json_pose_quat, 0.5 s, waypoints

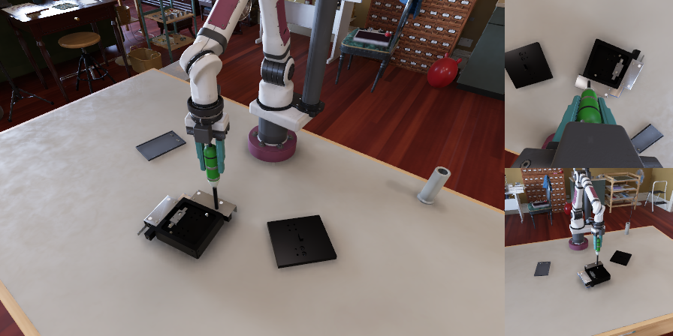R 352 59 197, 0 -1 -100, 43 -90 1, 31. Camera 693 424 652, -59 -43 -68, -60 80 1
{"arm": {"position": [0.352, 0.059, 0.197], "rotation": [0.003, 0.976, 0.219, -0.001], "gripper": 0.031}}

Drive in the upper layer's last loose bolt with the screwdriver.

{"arm": {"position": [0.352, 0.059, 0.194], "rotation": [0.004, 0.976, 0.218, -0.002], "gripper": 0.000}}
